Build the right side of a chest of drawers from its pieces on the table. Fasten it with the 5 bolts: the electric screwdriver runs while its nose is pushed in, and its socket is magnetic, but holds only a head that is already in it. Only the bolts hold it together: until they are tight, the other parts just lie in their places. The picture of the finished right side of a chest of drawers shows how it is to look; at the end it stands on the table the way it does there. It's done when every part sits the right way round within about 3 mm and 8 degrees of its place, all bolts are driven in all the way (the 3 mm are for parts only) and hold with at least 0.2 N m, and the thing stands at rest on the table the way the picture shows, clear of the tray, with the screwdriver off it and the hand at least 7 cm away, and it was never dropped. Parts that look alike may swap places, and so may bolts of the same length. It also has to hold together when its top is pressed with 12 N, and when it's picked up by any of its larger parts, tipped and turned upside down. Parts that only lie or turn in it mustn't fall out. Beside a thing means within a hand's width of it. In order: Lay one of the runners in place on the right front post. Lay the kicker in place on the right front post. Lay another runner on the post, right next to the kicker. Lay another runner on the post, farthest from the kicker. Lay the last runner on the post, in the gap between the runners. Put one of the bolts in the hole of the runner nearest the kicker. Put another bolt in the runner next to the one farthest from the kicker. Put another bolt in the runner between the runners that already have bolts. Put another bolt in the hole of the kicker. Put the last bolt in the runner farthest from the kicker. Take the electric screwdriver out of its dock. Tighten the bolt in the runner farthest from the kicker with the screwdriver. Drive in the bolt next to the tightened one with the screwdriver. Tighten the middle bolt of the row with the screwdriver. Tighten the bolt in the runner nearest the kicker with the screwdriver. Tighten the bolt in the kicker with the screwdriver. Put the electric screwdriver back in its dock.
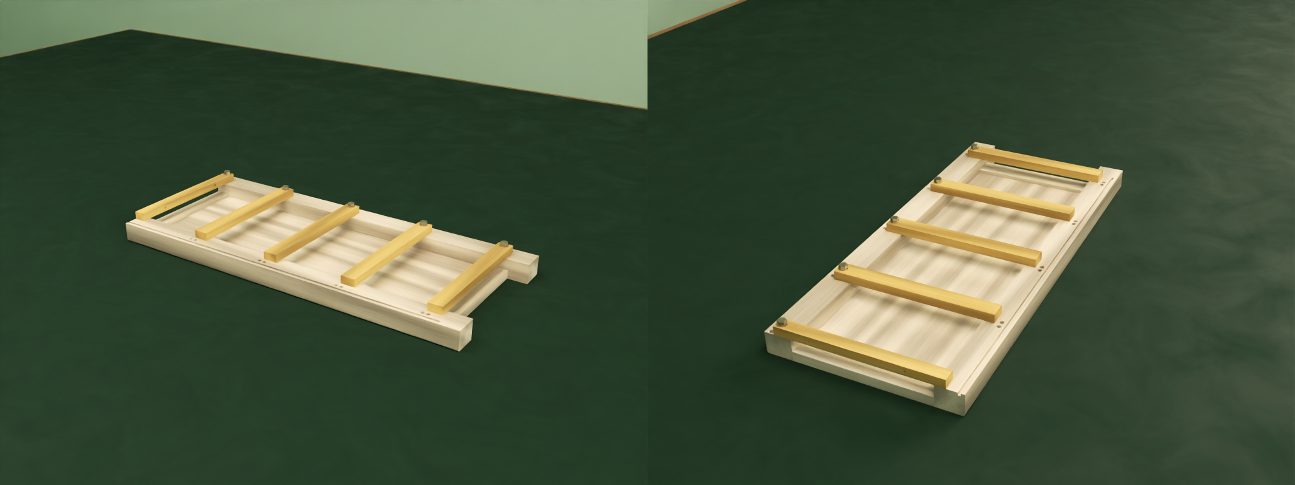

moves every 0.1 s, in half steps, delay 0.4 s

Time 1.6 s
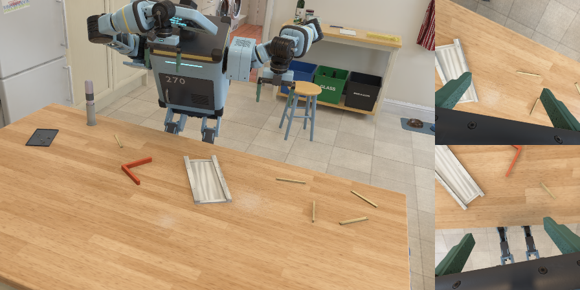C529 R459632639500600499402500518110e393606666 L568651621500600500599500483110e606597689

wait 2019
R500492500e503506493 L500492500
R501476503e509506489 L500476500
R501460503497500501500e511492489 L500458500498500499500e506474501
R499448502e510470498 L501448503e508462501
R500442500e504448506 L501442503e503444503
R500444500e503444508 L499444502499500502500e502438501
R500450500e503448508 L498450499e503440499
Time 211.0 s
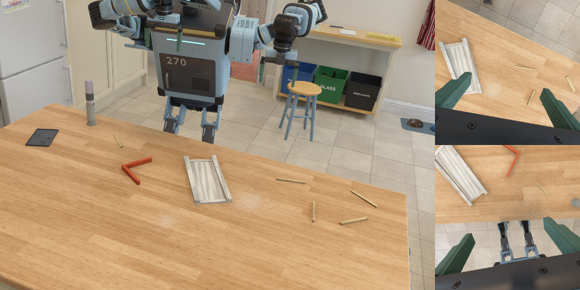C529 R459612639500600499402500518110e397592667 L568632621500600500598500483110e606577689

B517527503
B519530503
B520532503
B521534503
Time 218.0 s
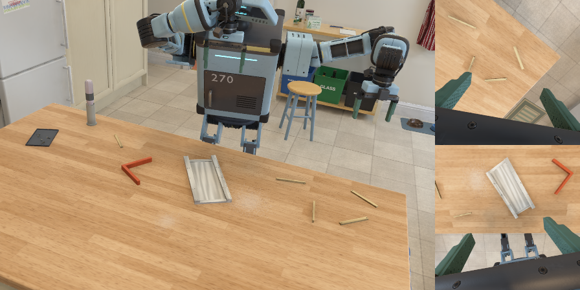C529 R516613593500600499401500514110e452592618 L651645584497600497600503504110e672592660

L490586493506504502500e505576483
L476580485502508501500
L465576481502512501500e494568469
L457568478503514499500
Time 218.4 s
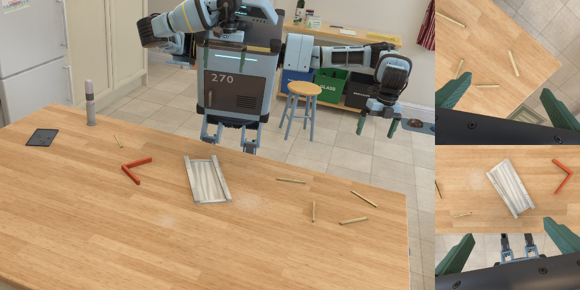C529 R516612593500600499401500514110e452592618 L657663586494600498600506508110e677608662

L451556473501516498500e485550459
L447552475500516496500
L449536472498516495500e482532460
L450532474500516496500
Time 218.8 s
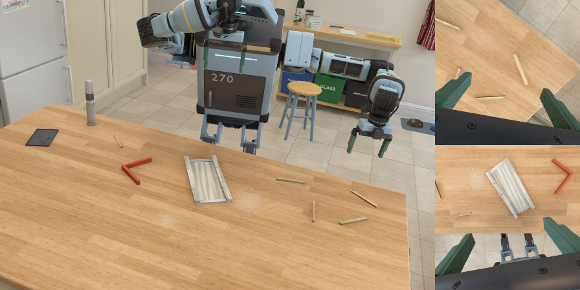C529 R516612593500600499401500514110e452592619 L651680582492600501600508500110e677625657

L458524476498514495500e481518464
L463518480498512495500
L470512485497510497500
L478510491499508497500e492504483
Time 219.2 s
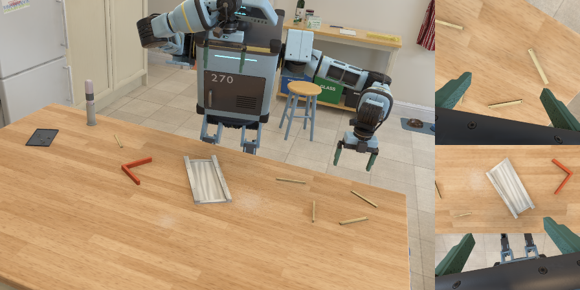C529 R516612593500600499401500514110e452592618 L640691576496600502599504488110e673635647

L488504493499506497500
hold
hold
hold
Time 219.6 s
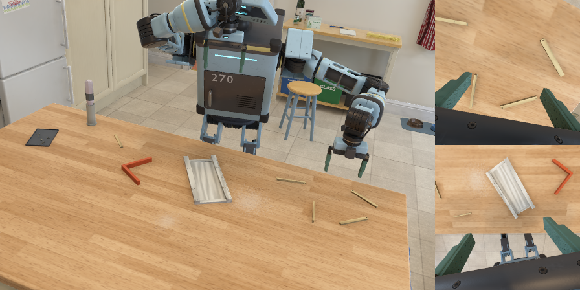C529 R516612593500600499401500514110e452592618 L632695572500600501598501479110e669639639

L500500500
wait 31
L496502498500500500460
L483510493500500500460
L468522484500500500460
L451534477500500500460
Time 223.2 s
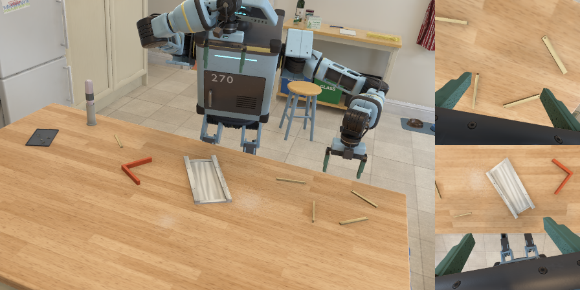C529 R516612593500600499401500514110e452592618 L631695571500600501597500477110e668639639

L442544473500500500460
L438554472500500500466
L443560471
L455564479
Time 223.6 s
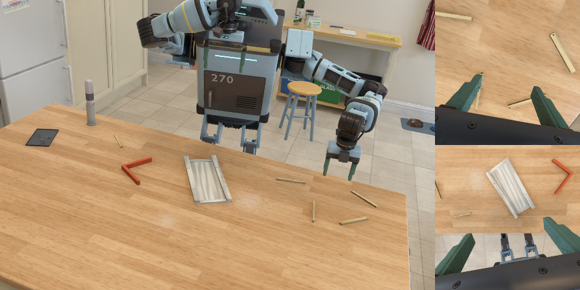C529 R516612593500600499401500514110e452592618 L626698569500600501597500478071e666641636

L470560485
L483546493
L494530498
L498514499
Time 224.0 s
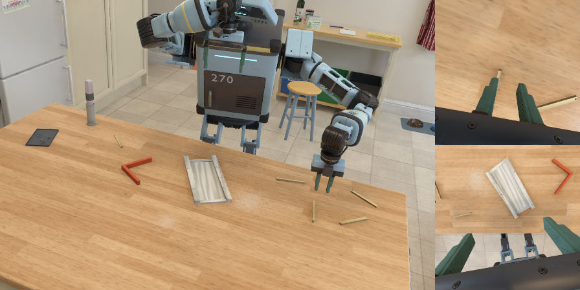C529 R516612593500600499401500514110e452592618 L613710563500600501597500477030e657650627

hold
L500500500
hold
hold
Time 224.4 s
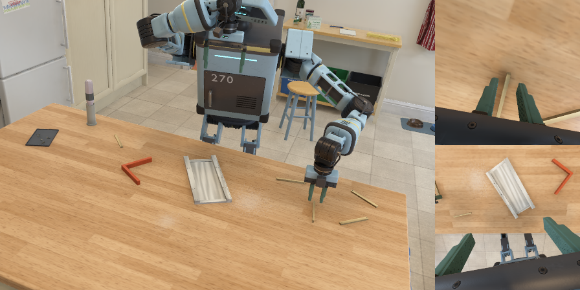C529 R516612593500600499401500514110e452592618 L610719561500600501597500477030e652655625

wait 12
L500502500
L500510500
L500520500
L500520500
L498516499
L498510499
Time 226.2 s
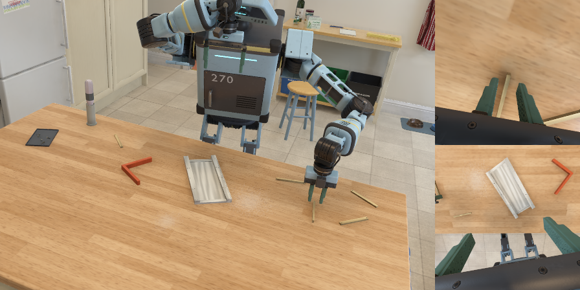C529 R516612593500600499401500514110e452592618 L610720561500600501597500477030e652655625

L500506500
L500504500
hold
hold
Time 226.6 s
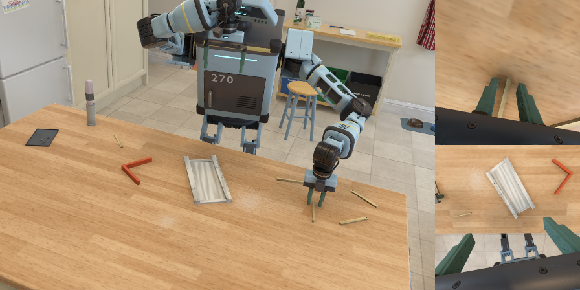C529 R516612593500600499401500514110e452592618 L610724561500600501597500477030e651657625

L500500500500500500470
hold
hold
hold
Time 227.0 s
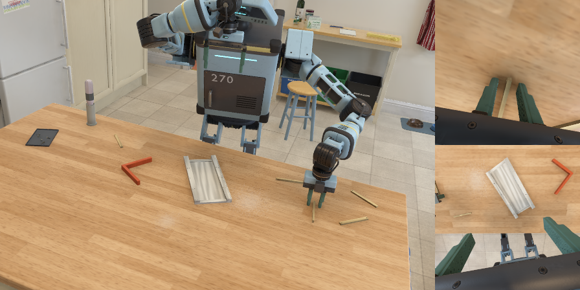C529 R516612593500600499401500514110e452592618 L610725561500600501597500477030e651657625

hold
hold
hold
hold
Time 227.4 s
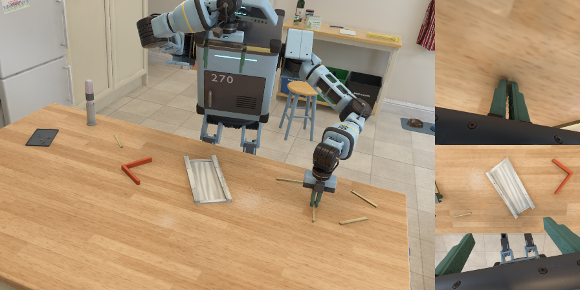C529 R516612593500600499401500514110e452592618 L610725561500600501597500477006e651657625

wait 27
R501502498501500498460 L500494500
R504510495503496497460e498502499 L498476499499502502500e509484499
R506518492505494493460e496502500 L496456500497506501500
R509524489506492492460e491502501 L488442502498514504500
R511530489508490491460e491504501 L480442502497522507500e509478499
R513532486508488486463e491504501 L470448498493528510500
R512546481511488485500e493520495 L468476508496532509500
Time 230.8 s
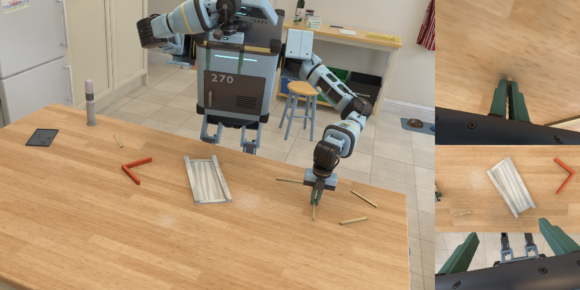C529 R517614592501600501401501512089e452593618 L610721561500600500597500476006e652656625

R519530482509486484500e497510497 L468466497493532512500e504492500
R517544481511486485500 L465484505493534510500
R519538480508486482500 L466476499491534511500
R516550478510486482500 L465490507492534509500
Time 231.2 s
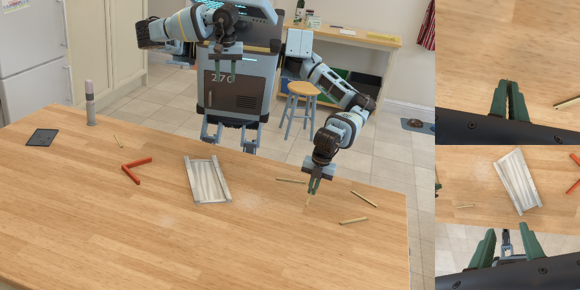C529 R519621589510599508401509504031e450595618 L605709562494600497591504459006e654652625

R517540481508486482500 L464480502489534511500
R519540482508488482500 L466480503489534511500
R519542482508488482500 L469480502488532508500
R517542481508486482500 L469480502488532508500
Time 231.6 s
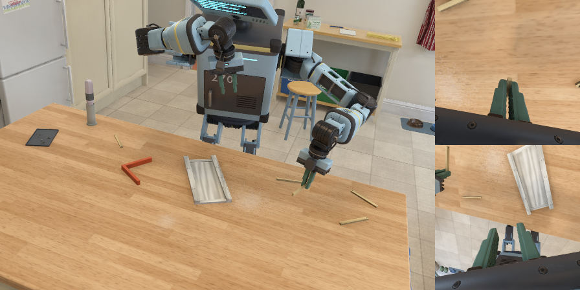C529 R523630585521596517403522495030e450600616 L597705562485599494577508437006e655651625

R517542481508486482500 L467480501487532510500
R517540481506488481500 L467482501485532509500
R517540481506488481500e515532496 L466482503484532506500
R517540481506488481500 L466480503484532506500
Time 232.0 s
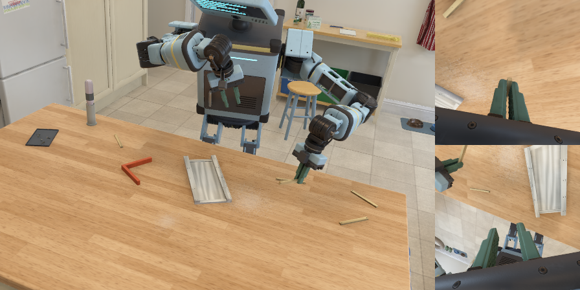C529 R527639581532591526408536487030e452610614 L590700563476597490558506419006e655650625

R516542478506488481500 L467480501483532508500
R515542480504488480500 L467480501483530508500
R514536482504490480500 L467480501483530508500
R513532484505492483500 L467478501482530507500
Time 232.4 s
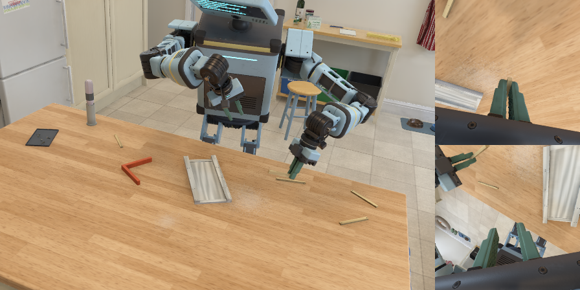C529 R531648576542584534416550480030e456618612 L582696563468594486536499407006e655650625

R513528486504492486500 L469480502481530505500
R512522488501494487500 L469480502481530505500
R508518491500496489500 L467480501478528506500
R504516495501498492500 L467480501478528506500
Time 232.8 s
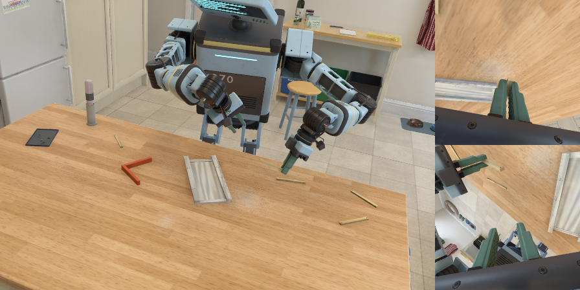C529 R534657572550576542426563476030e461626611 L575691563459589483513488402006e654651625

L466480503479528504500e498496495
L466478503478528506500
L469478502478528506500
L468480504476526505500
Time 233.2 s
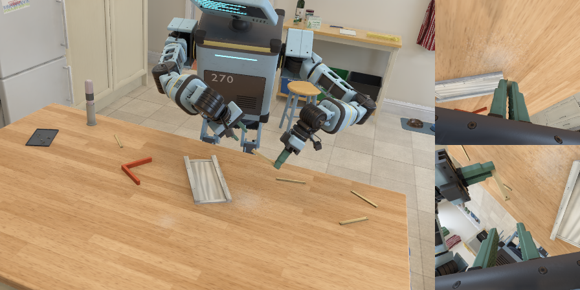C529 R536662570555570545433570474030e467630611 L568687564451585479492472404006e654651624

R501500498 L468480504474526504500
L469480502475526502500
R500500500 L471480501477522503500
L473482502479520504500
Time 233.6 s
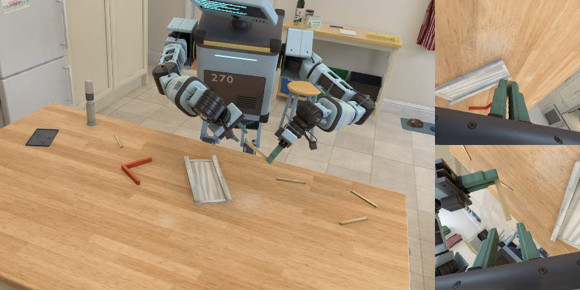C529 R536662570556569546434570474030e467631611 L561682564443579477473456415006e653651623

L480488502484516502500
L487492501491510501500
hold
hold
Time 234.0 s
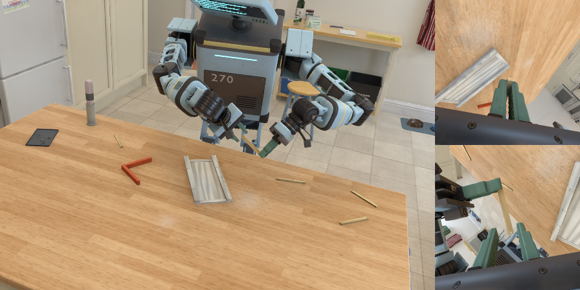C529 R536662570556569546434570474030e468631611 L554678565437573473460440430006e651652622

hold
hold
hold
hold
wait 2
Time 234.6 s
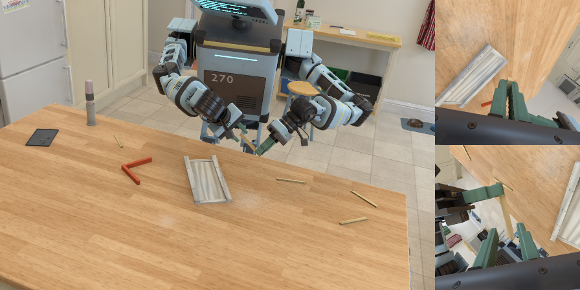C529 R536662570556569546434570474030e468631611 L552677565435571473456436437006e650652621

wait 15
R505506504
R515518511
R521526518
R524530521
R521528518
R516522513
R513514510
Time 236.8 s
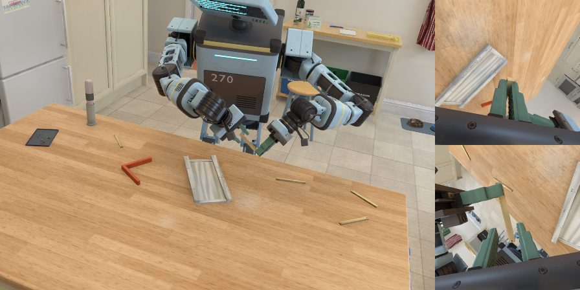C529 R538665571556569546434570474030e467632611 L552677565435571473456436437006e650652621

R510510507
R507508505
R505506504
hold
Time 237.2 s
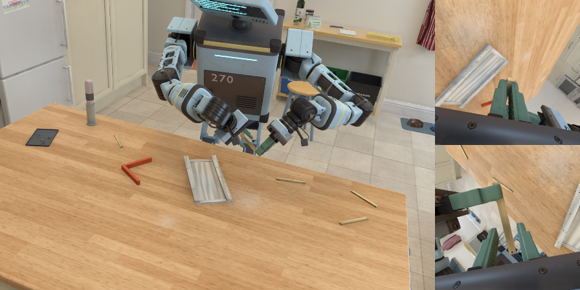C529 R542670575556569546434570474030e467637612 L552677565435571473456436437006e650652621

hold
R500500500500498500470
hold
hold
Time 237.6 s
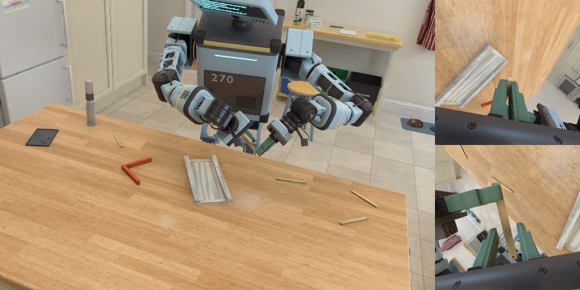C529 R544672576556569546434570474030e467638612 L552677565435571473456436437006e650652621

hold
hold
hold
hold
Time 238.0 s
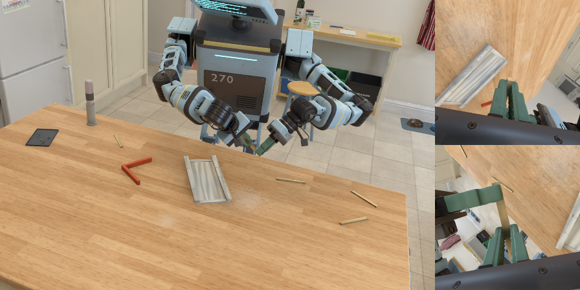C529 R544672576555569546434570473011e468638612 L552677565435571473456436437006e650652621

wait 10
L500500500498500499524
hold
L500500500500500500500
hold
hold
hold
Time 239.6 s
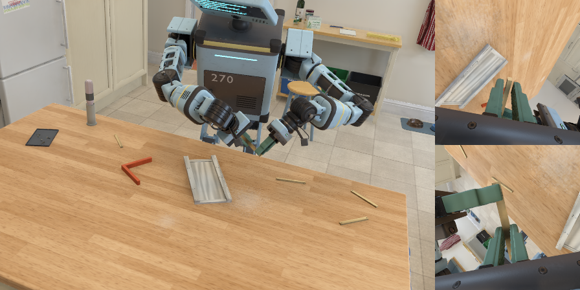C529 R544672576555569546434570473011e468638612 L552677565435571473456436437029e650652621

L507496503
L523484508501500498500
R496500500498498499500 L544476514502500494500
R486500498494496499500e486492498 L569478523505500489500
R477506499487490499500 L589486527508500482500
R472516503479484498500 L600496525510500476500
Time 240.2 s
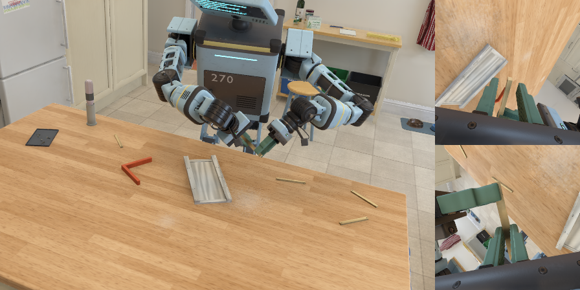C529 R544672576555569546434570473011e468638612 L552676565435571473456436437030e651652622

R468526508476480496500 L605508525513500471500
R467532512473478497500 L606518526513500469500
R467534512473476497500 L606520526513502469500
R469534513472474499500 L609522525513502469500
